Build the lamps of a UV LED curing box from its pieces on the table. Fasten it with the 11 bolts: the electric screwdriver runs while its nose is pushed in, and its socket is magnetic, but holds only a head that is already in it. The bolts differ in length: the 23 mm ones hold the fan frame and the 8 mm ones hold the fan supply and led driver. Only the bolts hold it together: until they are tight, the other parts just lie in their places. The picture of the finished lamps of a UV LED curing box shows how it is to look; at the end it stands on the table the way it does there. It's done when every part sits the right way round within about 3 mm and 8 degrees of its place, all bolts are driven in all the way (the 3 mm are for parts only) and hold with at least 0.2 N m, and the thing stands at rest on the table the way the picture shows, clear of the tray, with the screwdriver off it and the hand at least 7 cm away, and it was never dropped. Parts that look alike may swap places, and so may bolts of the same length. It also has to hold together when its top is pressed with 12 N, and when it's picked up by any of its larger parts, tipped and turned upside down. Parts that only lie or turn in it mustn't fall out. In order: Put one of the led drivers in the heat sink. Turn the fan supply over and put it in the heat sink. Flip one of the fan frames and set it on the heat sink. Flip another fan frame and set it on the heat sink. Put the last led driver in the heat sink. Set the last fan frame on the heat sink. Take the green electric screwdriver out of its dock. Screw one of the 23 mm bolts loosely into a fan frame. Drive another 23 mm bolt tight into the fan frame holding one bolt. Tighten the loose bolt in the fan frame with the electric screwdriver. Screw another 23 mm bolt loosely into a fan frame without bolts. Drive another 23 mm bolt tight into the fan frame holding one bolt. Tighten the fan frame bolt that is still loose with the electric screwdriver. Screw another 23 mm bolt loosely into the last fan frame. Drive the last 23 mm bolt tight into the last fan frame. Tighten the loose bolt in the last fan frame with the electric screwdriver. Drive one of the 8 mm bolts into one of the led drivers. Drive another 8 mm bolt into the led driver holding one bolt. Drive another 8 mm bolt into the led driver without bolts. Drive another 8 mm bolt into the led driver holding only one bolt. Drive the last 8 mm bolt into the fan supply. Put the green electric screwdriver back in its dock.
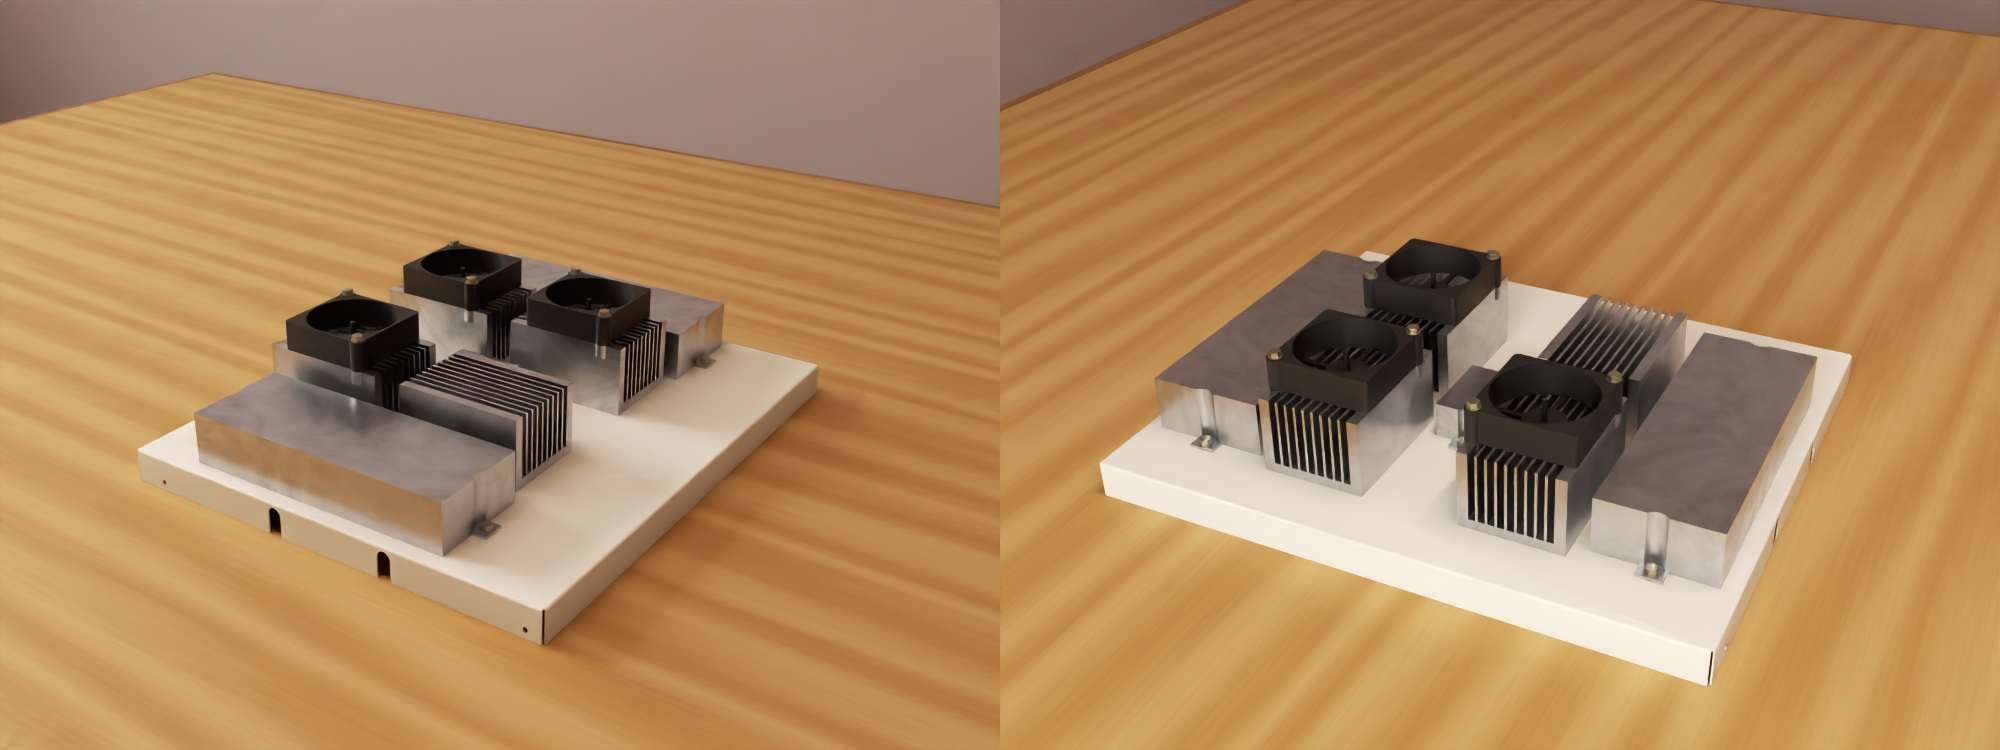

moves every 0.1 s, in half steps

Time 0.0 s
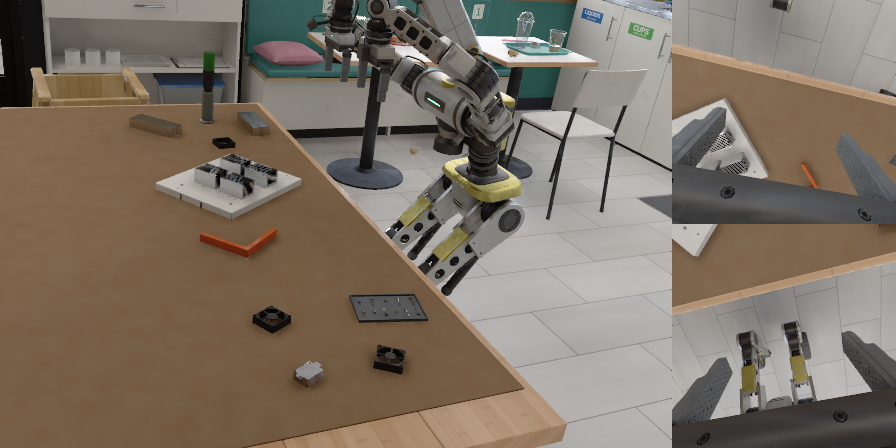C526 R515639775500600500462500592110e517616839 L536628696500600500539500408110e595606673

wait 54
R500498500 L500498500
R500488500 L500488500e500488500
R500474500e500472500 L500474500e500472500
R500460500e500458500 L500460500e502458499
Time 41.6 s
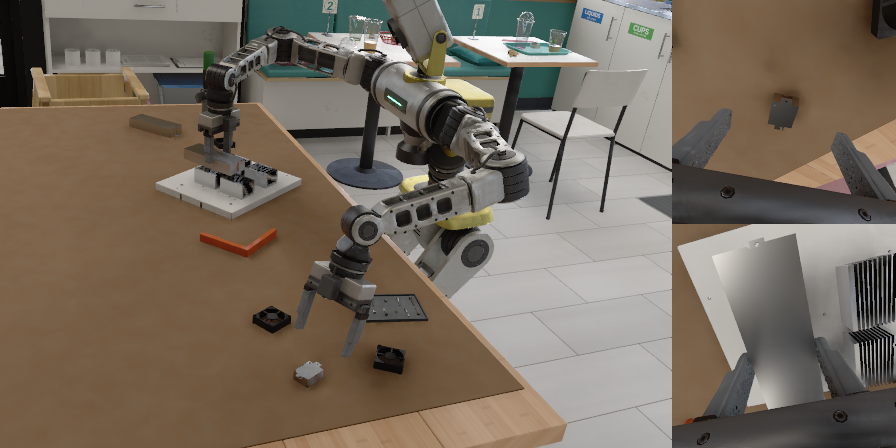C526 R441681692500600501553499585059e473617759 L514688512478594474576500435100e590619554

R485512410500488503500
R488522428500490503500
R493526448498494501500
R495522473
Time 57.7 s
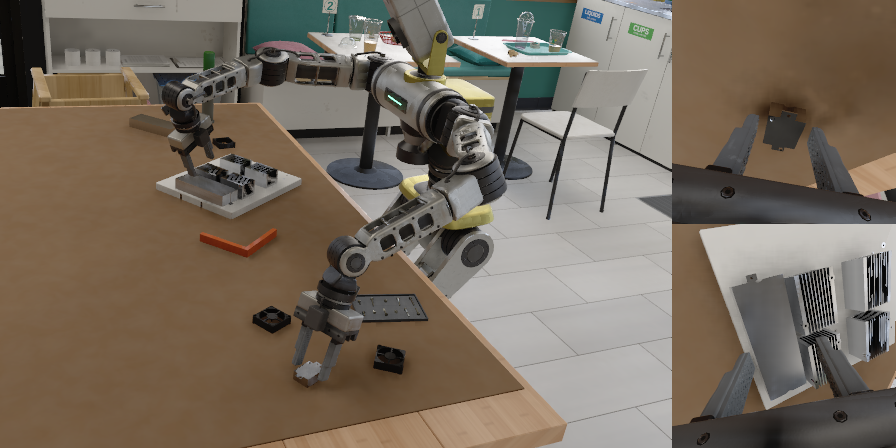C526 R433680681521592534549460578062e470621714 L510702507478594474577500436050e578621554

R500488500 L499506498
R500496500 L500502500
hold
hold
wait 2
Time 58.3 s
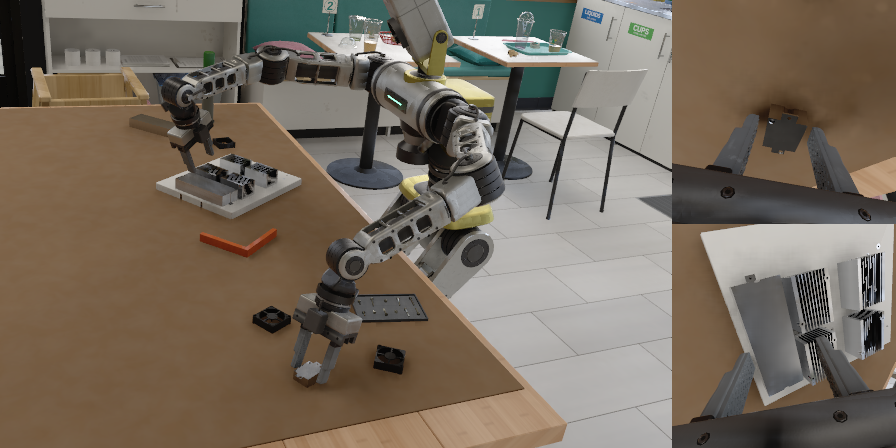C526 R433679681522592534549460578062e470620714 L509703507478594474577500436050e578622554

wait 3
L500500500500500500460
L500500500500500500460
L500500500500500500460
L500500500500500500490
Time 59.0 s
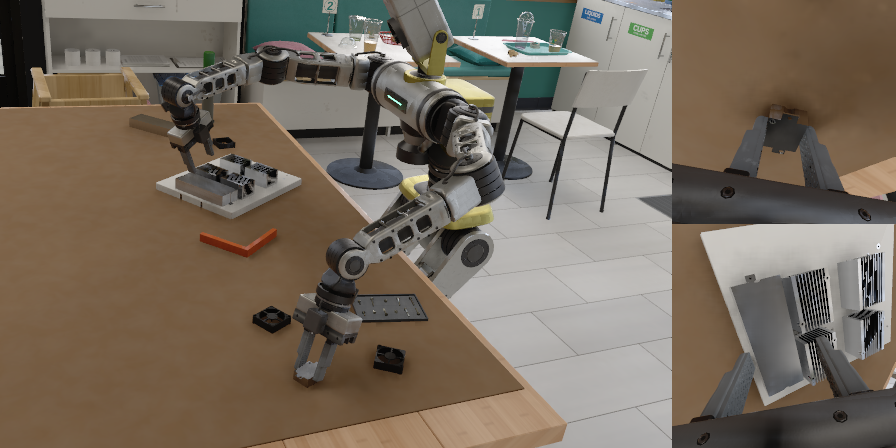C526 R433679681522592534549460578062e470620714 L509703507478594474577500436033e578622554

R503498497498504501500 L500498500500500500490
R508496488493510501500 L500494500500500500490
R516490476483522499500 L500488500
R527486458472536495500e493488535 L498474507501500502500
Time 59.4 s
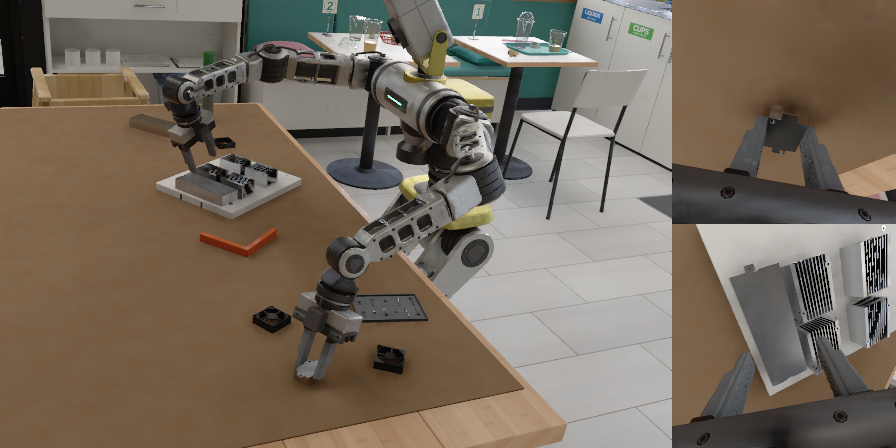C526 R435678678524593526555465575062e470620717 L509702507478594474577500436033e578621554

R537480442464548494505 L494462518505500503500e517486498
R542478435460554490500 L486458539515498508500
R542476432457556484508 L480462559526496512500
R543472431457558481500 L469460580533496517500
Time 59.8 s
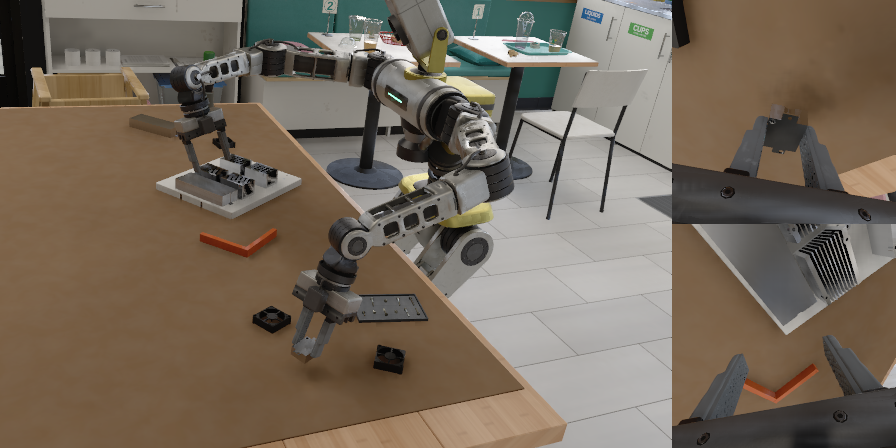C526 R443673664534593487580479557075e468620729 L506693515473595484578512438033e583619554

R543470431458558476508 L465466594540496519500
R541468431458554470500 L463468598543496519500
R539466432460552466508 L466468598543496516500
R540466434459550461500e508532546 L466468598541496514500
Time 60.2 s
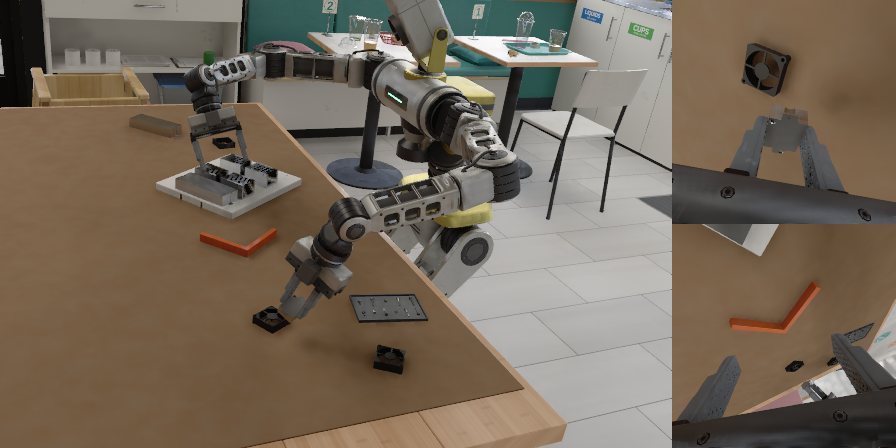C526 R453666649537575445593473527091e469626741 L499686536460591512576540449033e586619554

R540464436458546460508 L466466598543496513500e500500500
R539464438458542457500 L467466597544498512500
R539462438458538454500 L466466595544498512500
R537466442460534453500 L466466595544498512500
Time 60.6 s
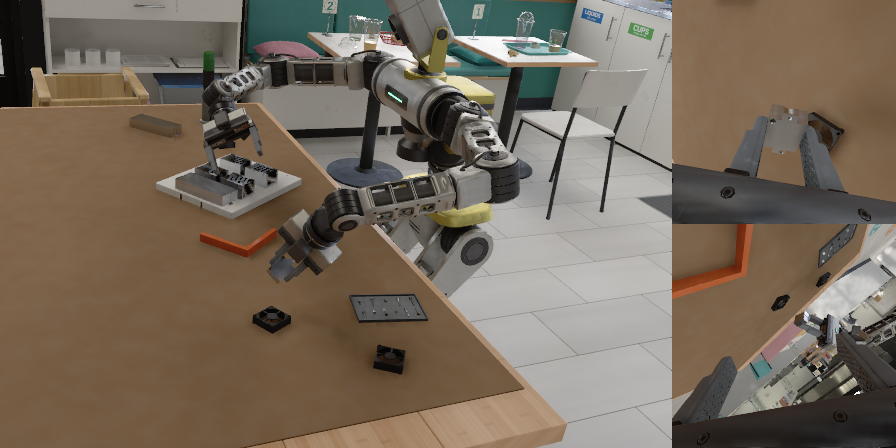C526 R462658635533541415585449509099e471635748 L491678557452579539572561467033e585620554

R529468451463528458500 L466464595544500512500
R521476466473518468500 L469462596545500509500e482504500
R513486478483510480500 L469460593545502506500
R506494489491506492500 L469460596545502506500
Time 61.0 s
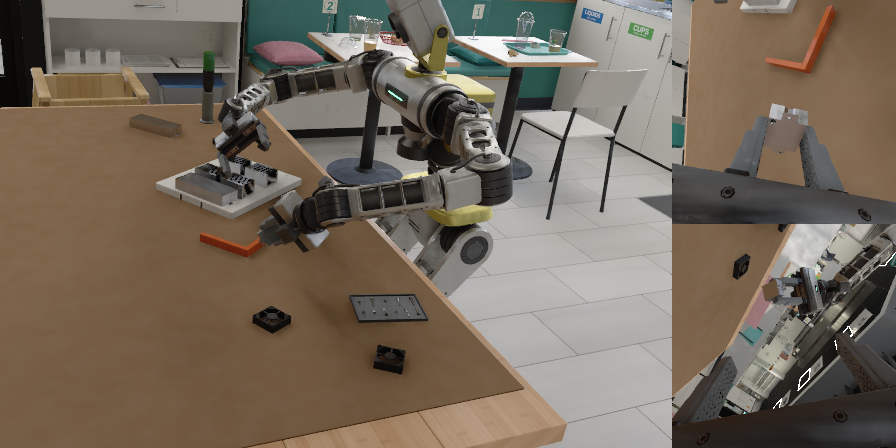C526 R466652627527516405572432509099e474644748 L484671576447560560568572487033e582621554

R503500497496502498500 L467462594544504505500
L469460593545506503500
L470460591545506503500e464518504
L472462587542506503500
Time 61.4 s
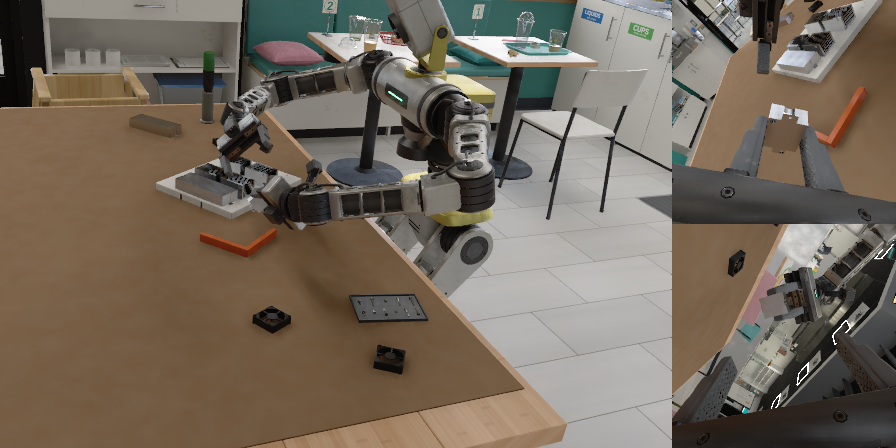C526 R467652626526512404571430510099e474646748 L477661600448531580566574513033e574626555

L476466576537506503500
L483476554528504502500
L489486533517502501500
L495492515508502501500
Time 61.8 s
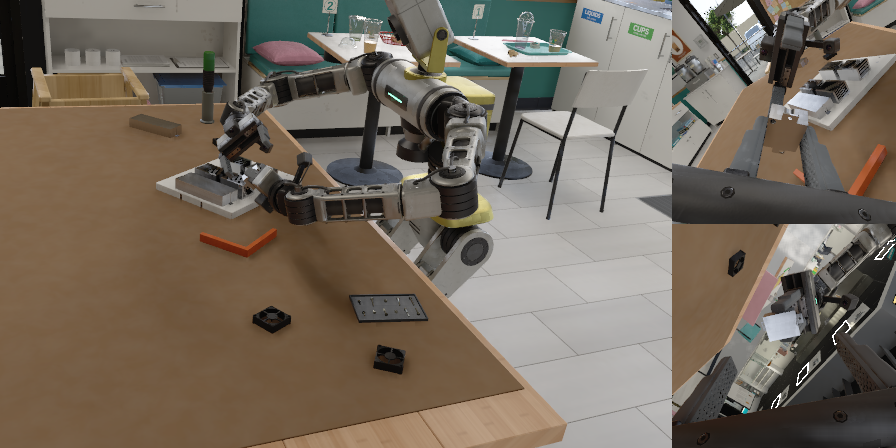C526 R467652626526512404571430510099e474646748 L472656612451513586565571527033e568630556

hold
hold
hold
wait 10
R503502492
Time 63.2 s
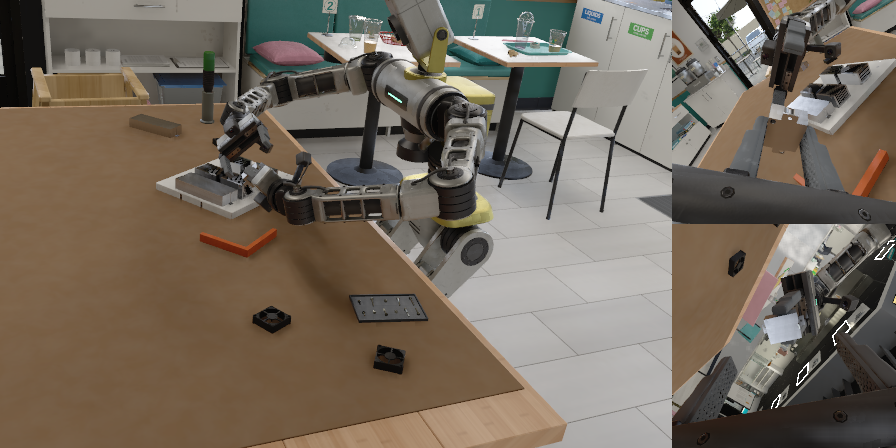C526 R467652626526513404571430510099e474646748 L472655613451512587565571527033e568631556

R509504479
R515508466500498500473
R519512455
R516510452502498499477
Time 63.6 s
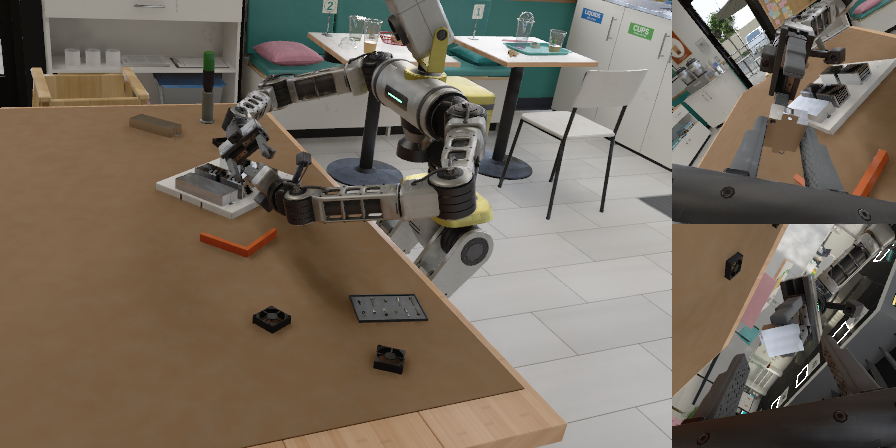C526 R470654619527512404571430511072e473647742 L472655613451512587565571527033e568631556

R513506460
R509504471500500500500
R506504479
R502504487
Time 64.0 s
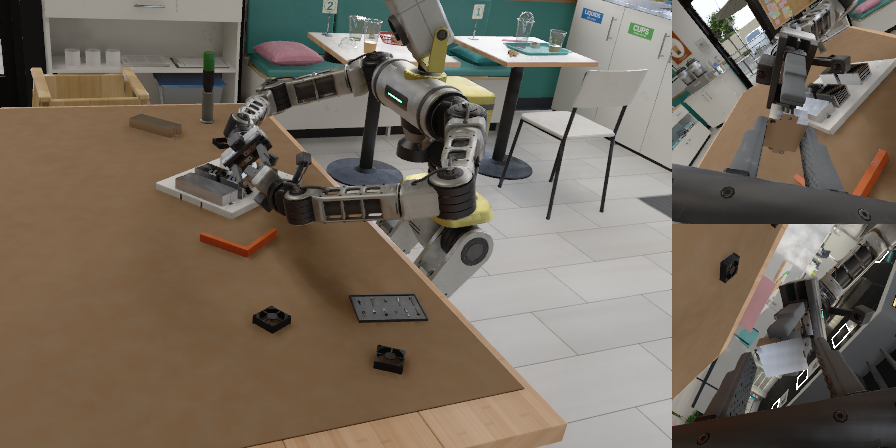C526 R472655613527513405571430511059e473648735 L472655613451512587565571527033e568631556

hold
R500500500500500500503
hold
hold
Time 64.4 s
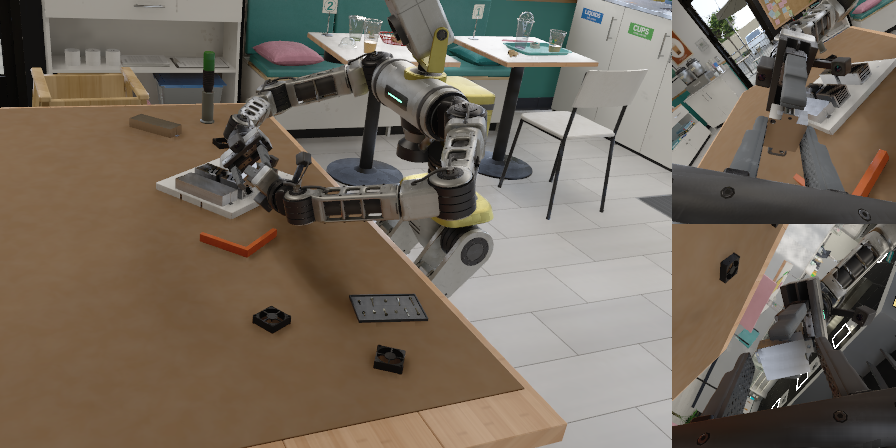C526 R472655612527513405571430511062e473648734 L472655613451512587565571527033e568631556

R500498500500500500495
hold
R501500502
hold
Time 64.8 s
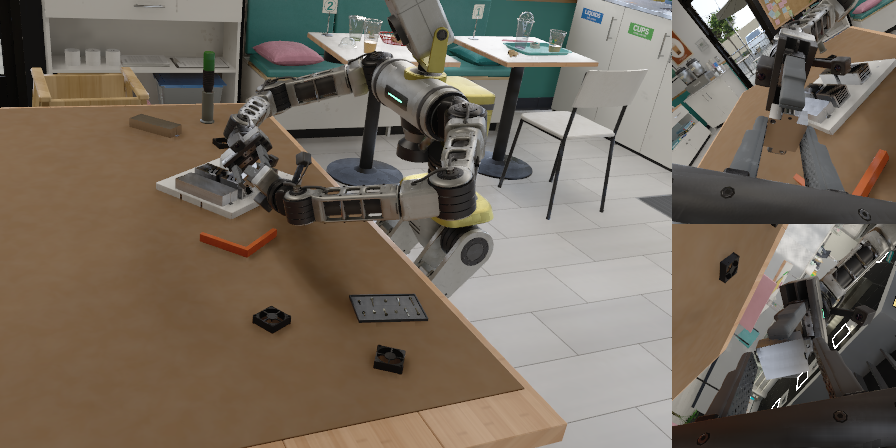C526 R472655612527513405571430511057e473648734 L472655613451512587565571527033e568631556

hold
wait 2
R500500500500500500460
R500500500500500500460
R500500500500500500460
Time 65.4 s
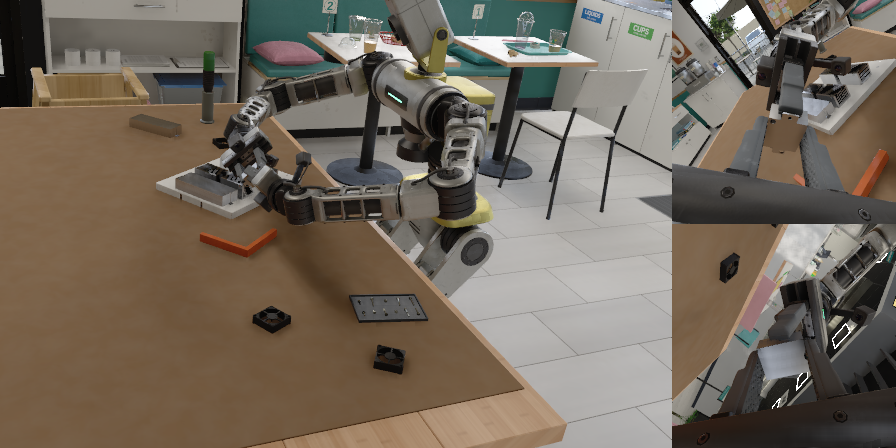C526 R472655612527513405571430511040e473648735 L472655613451512587565571527033e568631556

R500500500500500500490
R500500500500500500490
R500500500500500500490
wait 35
L500500500500500500515
hold
hold
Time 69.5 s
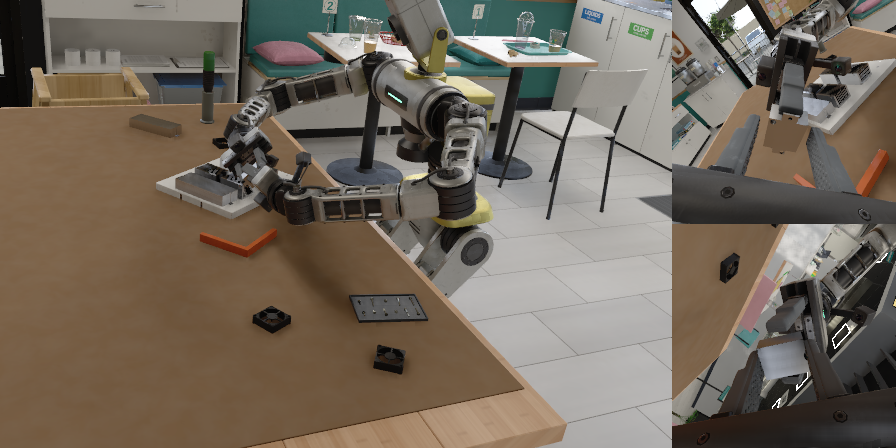C526 R472655612527513405571430511040e473648735 L472655613451512587565571527048e568631556

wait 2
L503500497
L508498491
L515496474
L523496459497500497500e525486492
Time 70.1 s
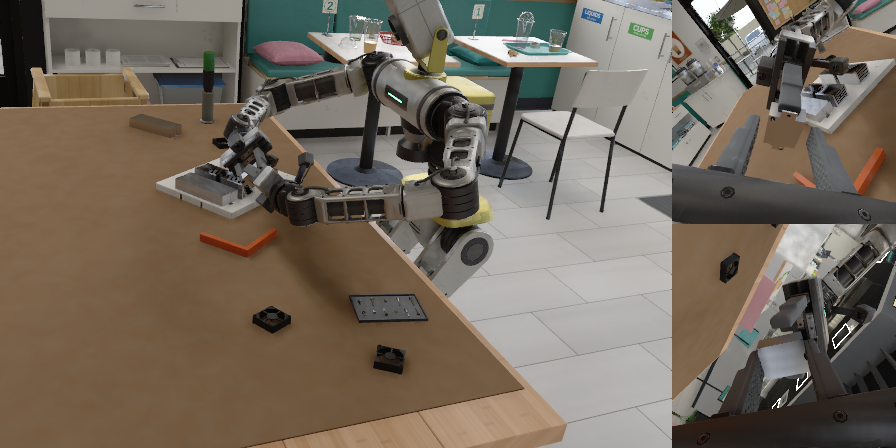C526 R472655612527513405571430511040e473648735 L474655610451512586565571527048e570630556

L535504443497498487500
L546510434495496475500
R498498504501500502500 L558522429490492461500
R496506514507500502500 L564534427487488448506e551466495
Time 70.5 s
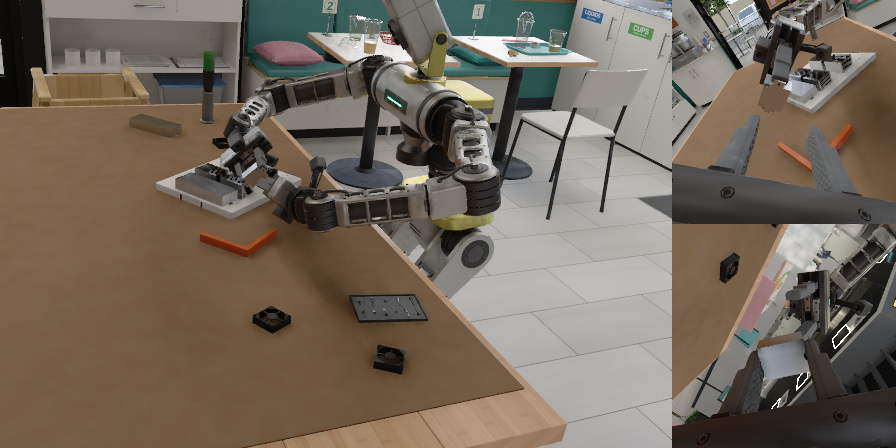C526 R472655612527513405571430511040e472648735 L482656598451522585574562527048e580626554

R493514535515500503500 L567538424484484442500
R489522557526500506500 L567538421482482442509
R487532577536500508500 L567540421483478443500
R482534589540500510500 L568540420481474445510
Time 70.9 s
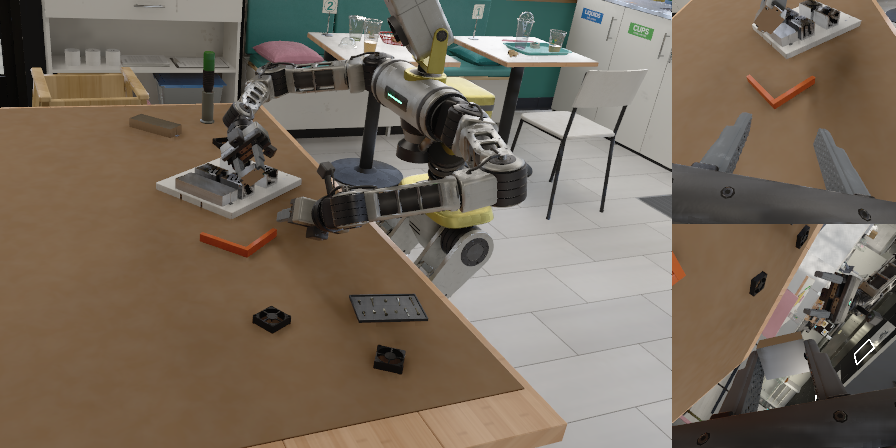C526 R470659621526528408573432500040e470636744 L497664581457551574590529532063e591621554

R480538596543500510500 L568540420480472449500
R480538599546500511500e508422546 L567536419478470450510
R480538599546500511500 L567534419477466451500e528496505
R481536601544500512500e514442535 L568536420476462454509
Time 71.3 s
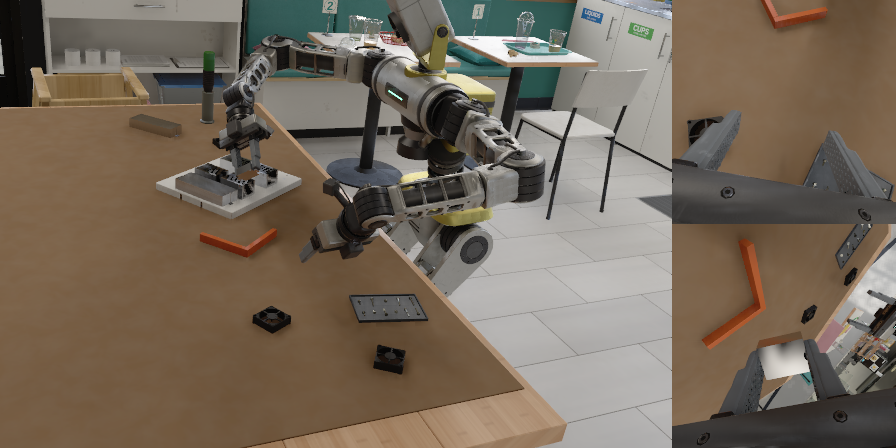C526 R465668646522562424579444476040e472620755 L514674561469579553584498554083e598619555

R480536602546502511500 L569536417476460457500e528512505
R477528602546502511500 L567530416473460460508
R478532603544500512500 L569530417470458462500
R479536605546500511500 L569534417468456466500
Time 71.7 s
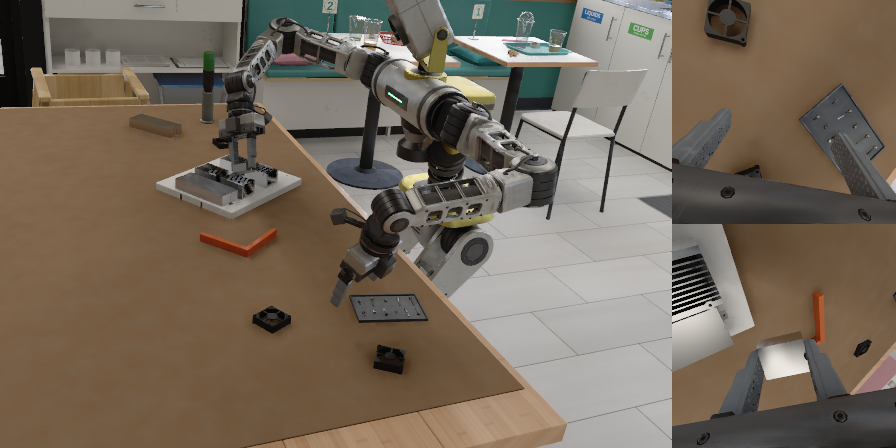C526 R461676668514585449583461459040e476610762 L530681543483595528560487579100e604621557

R480532602546500511500 L566530420468458472500
R480530602544502512500 L564526427469460474500
R480530602544502512500 L547520444476468481500
R480530599543500510500 L531514463484480487500
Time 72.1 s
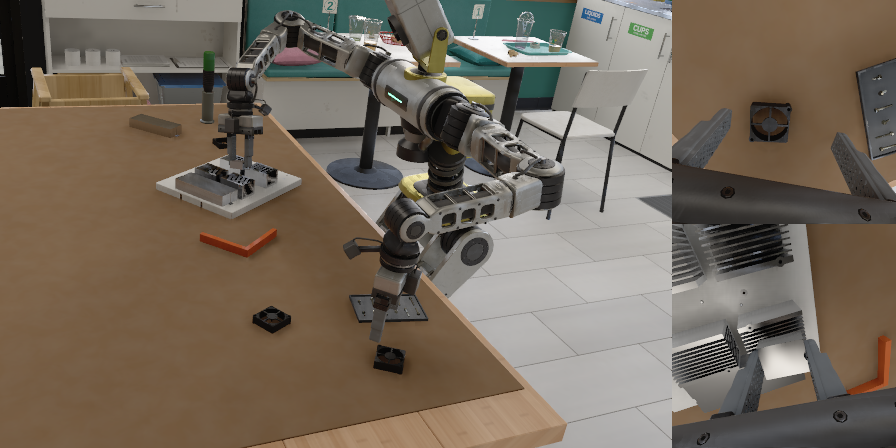C526 R456682691506598480584484448040e478606766 L543687527497600504532497595100e608622558

R484532580535500510500e502512509 L516506481492490494500
R489536557525500508500 L503502495
R492532533514500504500
R496522511507500502500
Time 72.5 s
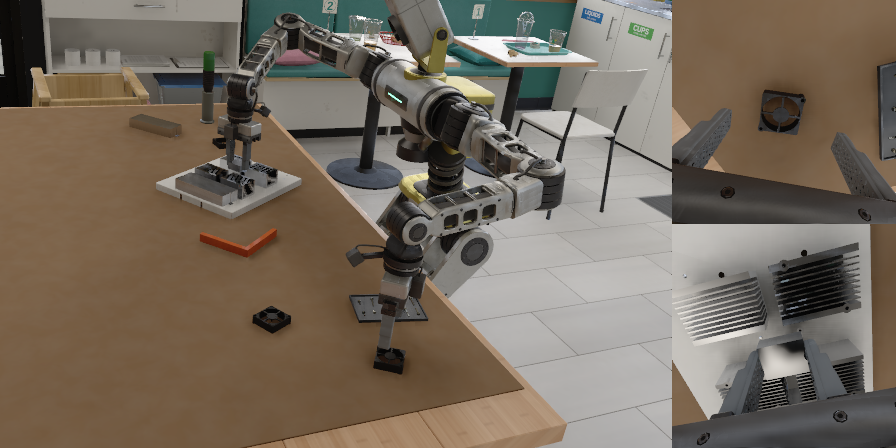C526 R453689704501600499584499446040e478609767 L545688525500600500528500596100e608622558

R500512503 L500500500
hold
R500500500
hold
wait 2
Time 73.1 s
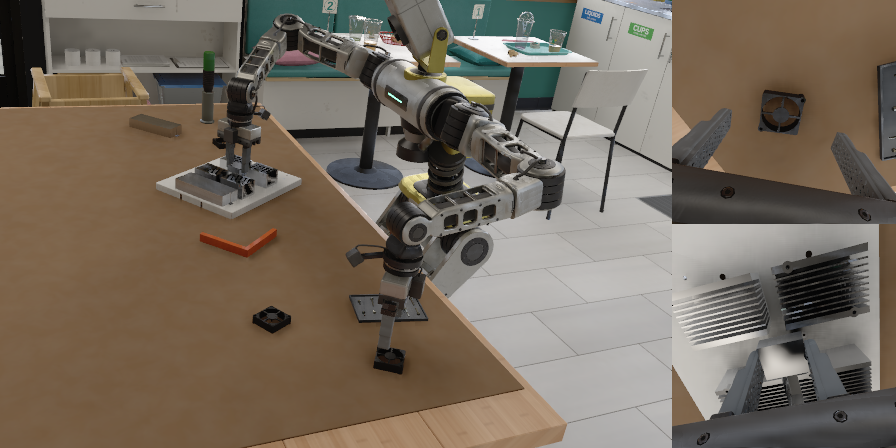C526 R453691705500600500584500447040e478609767 L545688525500600500528500596100e608622558

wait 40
R500502500
R500508500
R499518498
R499526498
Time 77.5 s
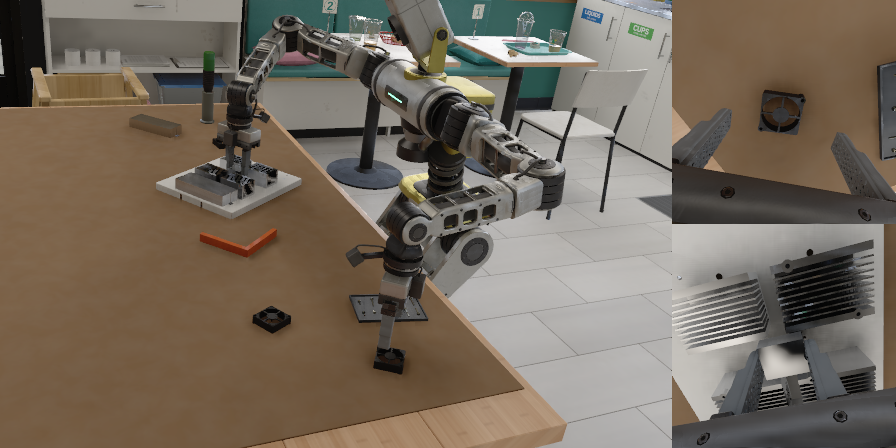C526 R453694705500600500584500446040e478610766 L545688525500600500528500596100e608622558

R499528498e495520497
R500526500
R501520502e497518500
R502512499 Le500504500
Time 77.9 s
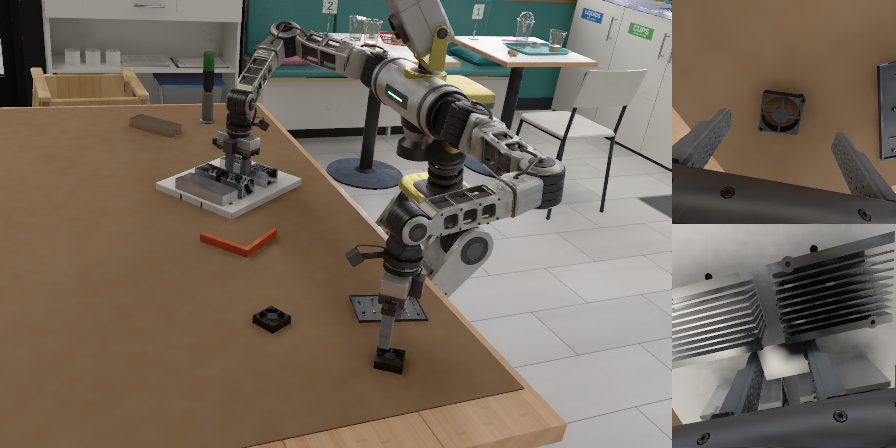C526 R453699704500600500585500447040e477614766 L545688525500600500528500596100e608621558

R500506500
hold
hold
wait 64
R500504500500498500514
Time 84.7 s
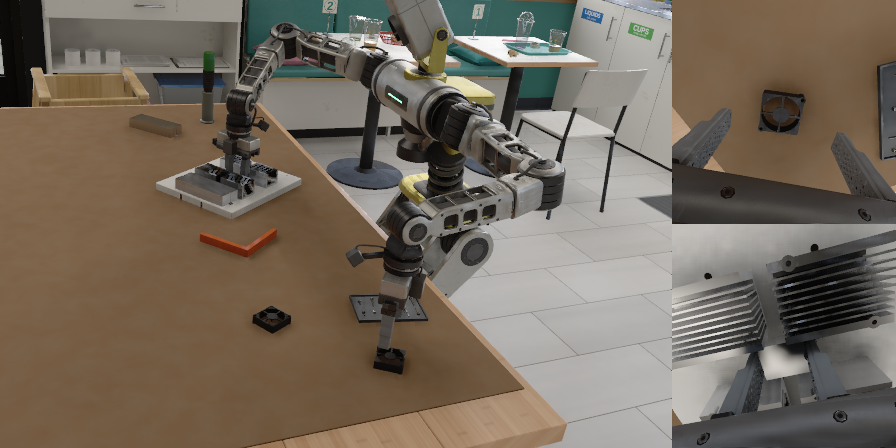C526 R453699704500600500584500446040e477615766 L545688525500600500528500596100e608622558

R500504500500498500508
R500502500501500502500
hold
L500504500
